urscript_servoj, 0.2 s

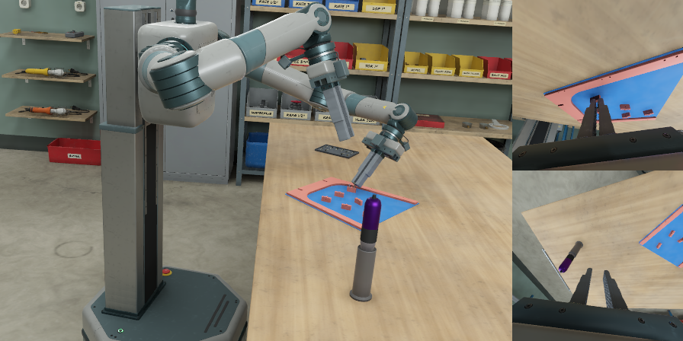R joints 100 67 -77 118 -100 99 -122, 585 -419 312, 40 -14 -90, 19 98 -6, 27. L joints 67 21 -68 65 -76 95 -86, 619 57 35, -45 -44 -78, 76 -64 -8, 6. Torso joints 638. Base. Camera 641 -1650 632, -19 93 -33, 97 22 6
servoj([1.7503, 1.1665, -1.3369, 2.0574, -1.7383, 1.7270, -2.1245]) # right
rq_move(201) # right
servoj([1.1629, 0.3652, -1.1896, 1.1361, -1.3317, 1.6640, -1.5066]) # left
rq_move(243) # left
set_torso([0.638])
set_base([0.000, 0.000, 0.0000])

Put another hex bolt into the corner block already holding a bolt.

servoj([1.1627, 0.3636, -1.1902, 1.1314, -1.3326, 1.6641, -1.5099]) # left
rq_move(255) # left
set_base([0.000, 0.000, 0.0005])
